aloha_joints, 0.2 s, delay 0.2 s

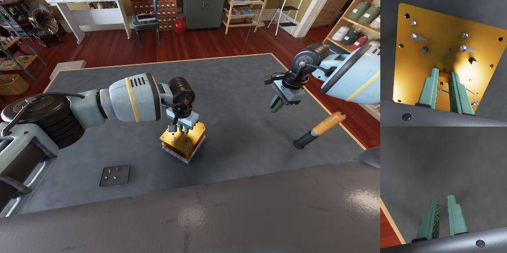R joints 100 66 -82 96 -95 88 -58, 492 -415 173, 0 0 -100, 100 -3 0, 14. L joints 101 6 -95 81 -100 82 -145, 481 -33 107, 0 -1 -100, 65 76 0, 18. Torso joints 449. Camera 161 -11 592, 57 -9 -82, -15 -99 0
[1.763, 0.101, -1.661, 1.407, -1.737, 1.430, -2.526, 0.16, 1.743, 1.149, -1.436, 1.680, -1.662, 1.531, -1.010, 0.12, 0.449]

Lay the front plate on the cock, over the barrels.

[1.757, 0.099, -1.665, 1.400, -1.741, 1.425, -2.529, 0.00, 1.743, 1.148, -1.436, 1.679, -1.662, 1.532, -1.011, 0.12, 0.449]
